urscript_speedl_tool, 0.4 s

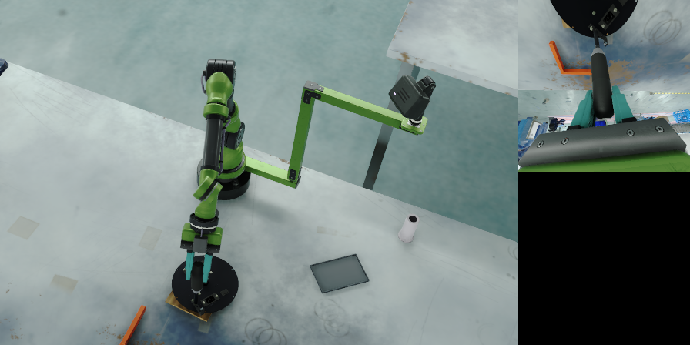R -30 1409 895, -7 85 -52, 100 2 -9, 31. Camera 2383, 6 75 66, 100 -9 0

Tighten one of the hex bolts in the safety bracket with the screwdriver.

speedl(in_tool([0.004, 0.000, 0.008, 0.00, 0.00, 0.00]), a=5)
rq_move(254)
